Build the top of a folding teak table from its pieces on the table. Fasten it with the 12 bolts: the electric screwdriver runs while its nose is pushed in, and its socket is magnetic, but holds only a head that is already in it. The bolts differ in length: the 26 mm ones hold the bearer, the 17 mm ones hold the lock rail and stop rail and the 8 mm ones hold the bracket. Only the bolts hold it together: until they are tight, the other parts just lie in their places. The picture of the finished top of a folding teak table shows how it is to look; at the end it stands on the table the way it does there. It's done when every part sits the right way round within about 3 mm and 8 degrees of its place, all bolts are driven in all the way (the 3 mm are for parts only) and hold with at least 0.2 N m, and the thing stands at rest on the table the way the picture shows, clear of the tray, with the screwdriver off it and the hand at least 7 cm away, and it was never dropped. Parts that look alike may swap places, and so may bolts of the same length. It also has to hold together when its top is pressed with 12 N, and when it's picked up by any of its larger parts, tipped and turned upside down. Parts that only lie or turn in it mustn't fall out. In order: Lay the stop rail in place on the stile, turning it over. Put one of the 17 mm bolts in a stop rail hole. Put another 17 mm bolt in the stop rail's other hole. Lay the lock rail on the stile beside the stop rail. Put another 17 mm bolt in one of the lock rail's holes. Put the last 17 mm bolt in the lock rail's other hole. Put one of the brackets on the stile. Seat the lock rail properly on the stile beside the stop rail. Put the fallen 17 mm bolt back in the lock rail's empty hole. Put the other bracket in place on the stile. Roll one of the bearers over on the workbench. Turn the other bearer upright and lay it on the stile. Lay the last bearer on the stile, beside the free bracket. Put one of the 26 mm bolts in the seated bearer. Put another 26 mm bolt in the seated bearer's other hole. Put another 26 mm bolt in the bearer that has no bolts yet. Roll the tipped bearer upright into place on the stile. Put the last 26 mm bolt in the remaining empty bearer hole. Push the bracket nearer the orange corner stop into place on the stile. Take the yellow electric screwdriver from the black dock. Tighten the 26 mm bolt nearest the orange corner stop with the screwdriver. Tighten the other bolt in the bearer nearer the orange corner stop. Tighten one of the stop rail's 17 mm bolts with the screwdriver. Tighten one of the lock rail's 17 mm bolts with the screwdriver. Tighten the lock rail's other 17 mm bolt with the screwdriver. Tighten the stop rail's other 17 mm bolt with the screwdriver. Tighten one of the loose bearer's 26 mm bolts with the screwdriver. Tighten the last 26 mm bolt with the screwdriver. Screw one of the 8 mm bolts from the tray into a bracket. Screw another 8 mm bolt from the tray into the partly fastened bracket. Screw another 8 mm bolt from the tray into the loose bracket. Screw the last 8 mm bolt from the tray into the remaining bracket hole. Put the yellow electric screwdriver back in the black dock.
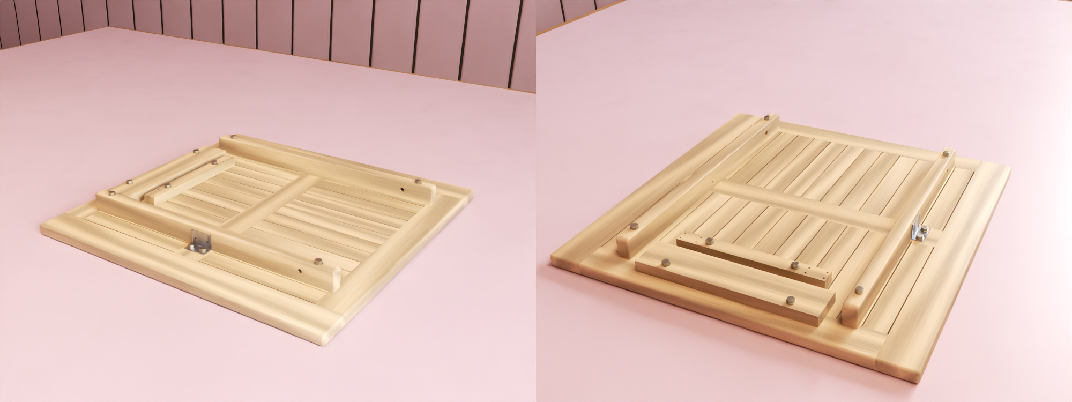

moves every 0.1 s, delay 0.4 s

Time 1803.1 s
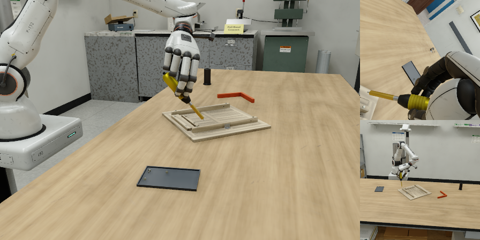C520 R498562488475595479520484403025t521544676i534591678m508590678r486561579l469559572e407477502

R509497533496485508500
R509497533495485508500
R508498533495486508500
R508499532495486508500
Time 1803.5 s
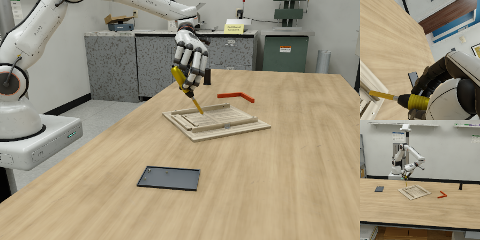C520 R502560502469589465543480412025t521544676i534591678m508590678r486561579l469559572e412483510

R509500532495485508500
R509501532496485508500
R508501532496486507500
R508502532495486507500
